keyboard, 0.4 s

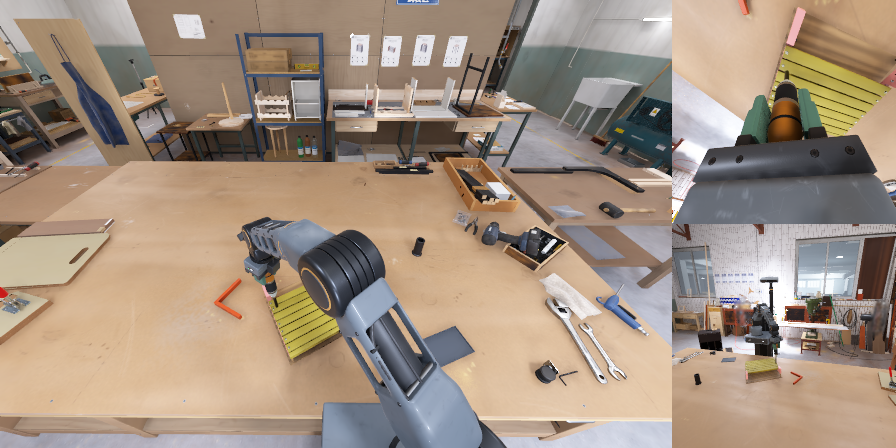R -218 603 472, -13 99 8, 51 0 86, 35. Base. Camera 1620, 0 65 76, 100 0 0

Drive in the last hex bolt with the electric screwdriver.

> a5 f1 s3 x10
